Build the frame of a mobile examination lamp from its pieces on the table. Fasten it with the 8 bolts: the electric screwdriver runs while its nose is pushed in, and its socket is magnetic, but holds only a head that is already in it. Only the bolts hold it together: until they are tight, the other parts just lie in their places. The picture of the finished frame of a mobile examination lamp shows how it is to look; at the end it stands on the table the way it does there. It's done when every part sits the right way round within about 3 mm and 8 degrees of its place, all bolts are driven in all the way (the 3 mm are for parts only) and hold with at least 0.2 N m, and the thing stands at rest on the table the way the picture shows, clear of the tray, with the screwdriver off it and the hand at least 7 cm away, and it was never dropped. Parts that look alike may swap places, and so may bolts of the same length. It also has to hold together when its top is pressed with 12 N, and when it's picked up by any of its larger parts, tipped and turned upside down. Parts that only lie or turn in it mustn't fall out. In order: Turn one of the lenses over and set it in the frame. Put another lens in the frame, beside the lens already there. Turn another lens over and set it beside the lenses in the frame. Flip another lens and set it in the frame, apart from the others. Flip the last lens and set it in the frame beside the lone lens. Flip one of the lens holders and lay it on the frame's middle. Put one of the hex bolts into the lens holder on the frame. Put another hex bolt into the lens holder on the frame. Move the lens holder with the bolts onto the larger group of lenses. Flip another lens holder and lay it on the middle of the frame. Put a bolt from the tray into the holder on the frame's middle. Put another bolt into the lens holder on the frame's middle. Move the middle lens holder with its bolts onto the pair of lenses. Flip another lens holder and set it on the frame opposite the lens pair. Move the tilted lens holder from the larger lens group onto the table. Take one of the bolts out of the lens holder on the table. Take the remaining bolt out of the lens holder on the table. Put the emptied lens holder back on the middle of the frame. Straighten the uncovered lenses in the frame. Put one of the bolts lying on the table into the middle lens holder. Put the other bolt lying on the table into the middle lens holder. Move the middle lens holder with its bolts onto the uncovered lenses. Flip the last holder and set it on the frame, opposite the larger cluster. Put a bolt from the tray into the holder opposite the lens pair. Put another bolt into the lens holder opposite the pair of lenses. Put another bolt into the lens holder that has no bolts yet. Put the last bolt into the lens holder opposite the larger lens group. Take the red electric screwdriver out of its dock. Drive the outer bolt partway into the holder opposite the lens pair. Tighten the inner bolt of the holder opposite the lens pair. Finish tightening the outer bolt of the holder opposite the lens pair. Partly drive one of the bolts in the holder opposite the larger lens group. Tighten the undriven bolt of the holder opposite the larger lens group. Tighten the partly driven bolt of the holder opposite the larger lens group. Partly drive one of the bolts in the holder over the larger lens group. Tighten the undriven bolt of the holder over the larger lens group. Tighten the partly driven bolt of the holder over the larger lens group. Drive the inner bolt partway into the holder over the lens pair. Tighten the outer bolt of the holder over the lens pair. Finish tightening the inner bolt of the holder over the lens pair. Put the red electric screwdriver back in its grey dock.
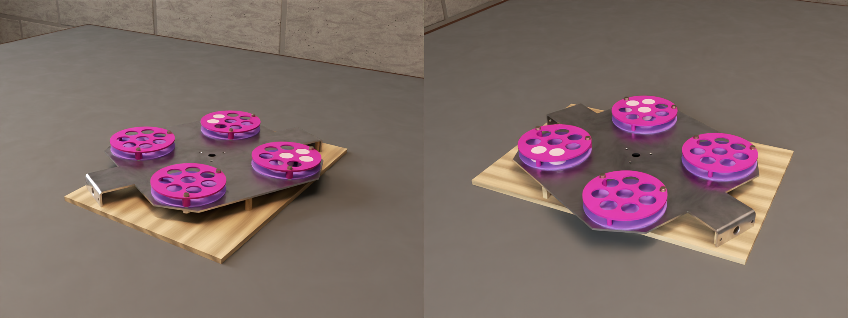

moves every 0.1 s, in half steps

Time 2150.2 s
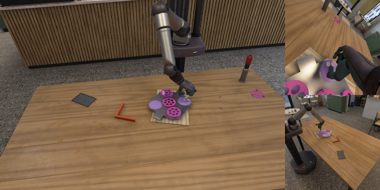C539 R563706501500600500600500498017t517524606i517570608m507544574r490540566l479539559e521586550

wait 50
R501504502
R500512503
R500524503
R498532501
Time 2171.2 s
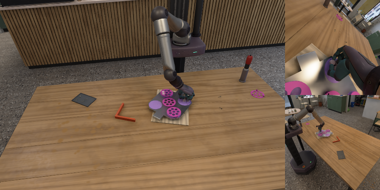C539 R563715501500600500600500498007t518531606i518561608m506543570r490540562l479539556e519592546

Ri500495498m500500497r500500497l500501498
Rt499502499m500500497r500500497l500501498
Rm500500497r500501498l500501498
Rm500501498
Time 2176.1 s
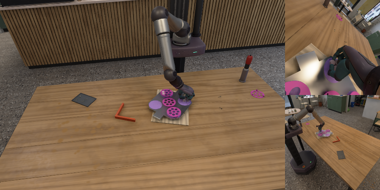C539 R563715500500600500600500498007t517531606i518561608m506545565r490542558l479541553e520592546

Ri501496498
Rt500501500i500499500
Rt500499500i500501500
Rt500496501i500503500
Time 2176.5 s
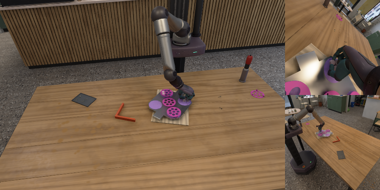C539 R563715500500600500600500498008t517531607i518562609m506545565r490542558l479541553e520592546

Rt500494501i500505499
Rt500494499i499506499m500499504r500499503l500499502
Rt500498499m500500506r500499504
Rm500500506r500499504l501498503
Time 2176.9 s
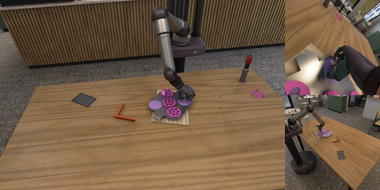C539 R563715500500600500600500498017t517524606i517568608m506544568r490541560l479540554e520592546

Rm500500505r500500504l501498503
Ri500499500r500500502
Rr500500502l500500502
Rr500500502
hold
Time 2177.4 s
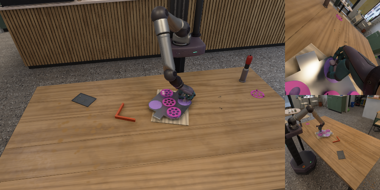C539 R563715500500600500600500498016t517525606i517568608m506544574r490540566l479539558e520592546

Rl500500501
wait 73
R501496502
R501492502
R503484500
R507476500502500499500
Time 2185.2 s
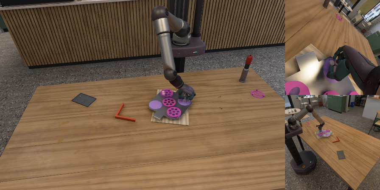C539 R563714500500600500600500498016t517525606i517568608m506544574r490540566l479539559e520591546

R517468493507502500500t500503499i500498499r500500499
R532462487513504498500t500505498i501495498m500500497r500500497l500501498
R551458475520506498500t500508498i501492497l500500497
R571460468525508497500t501509497i502492497m500500497r500500497l500500497
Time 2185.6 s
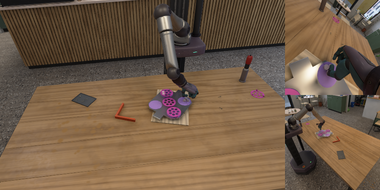C539 R568708498502600507600499496006t517531604i518562605m506544571r490540563l479539557e524588545

R588466461528508497500t501511497i501490497m500500497r500500497l500500498
R602474456530508498500i501493498m500500497l501501498
R609484453529506499500t501505499m500500497r500500497l501501498
R615492451526502501500t500502500i500498501m500500497l500501498
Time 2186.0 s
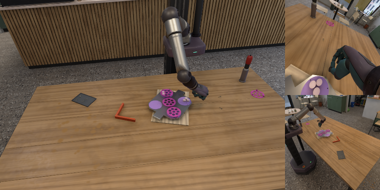C539 R584704491504597523600498492000t519541602i520554603m507544567r491540560l480540554e534591538

R616502453521496502500t499492504i498507505m500500503r500500503l499499502
R618512454516490501500t499492504l500499503
R612522456511484502500l500499502
R607530457508480501500m500500502r499500502l500500502
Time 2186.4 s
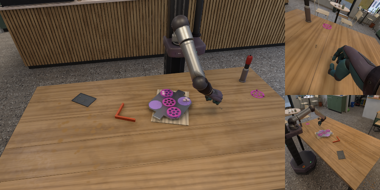C539 R602706484501595532600500497004t517533606i518561608m507544570r491540563l479539556e548600529

R593532465506478501500m500500502r499500502
R579530473503480500500m500500502r500500502l500500502
R558526481502484499500m500500502r500500502l500500502
R539520486500488500500m500500502
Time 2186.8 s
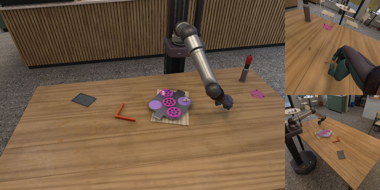C539 R614711479497594534600500508004t517533606i518561608m507543573r490540566l479539559e559612523

R521512492500492500500
R510506497
hold
hold
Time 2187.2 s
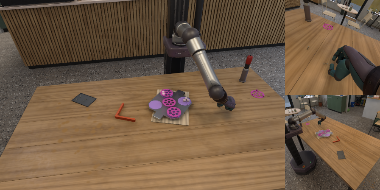C539 R616712478496594534599500510005t517533606i518561608m507543574r490540566l479539559e562615522

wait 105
R499502506499498498500
R498510511499494498500
R497522520499488498500
R496532528500482500500
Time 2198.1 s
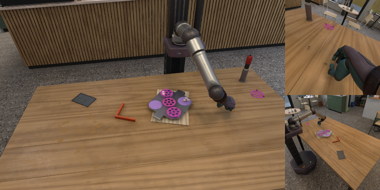C539 R616713479496594533599500513005t517533606i518561608m507543574r490540566l479539559e562616522

R495538531500482500500
R497538527500484500500
R496534518
R497528510
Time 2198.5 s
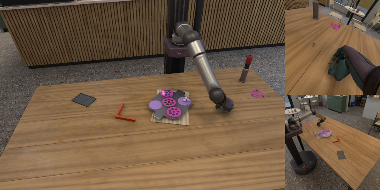C539 R615720483493594533598500522005t517533606i518561608m507543574r490540566l479539559e563619521

R498518504
R500510503
R500506503
hold
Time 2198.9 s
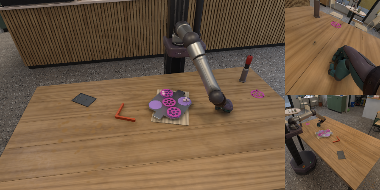C539 R615722483493594533597500522004t517533606i518561608m507543574r490540566l479539559e563621521

R498500501
hold
hold
Ri500499500
hold
hold
Rt500500501
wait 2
Rt499502500i500498500
Rt500504500i501495500
hold
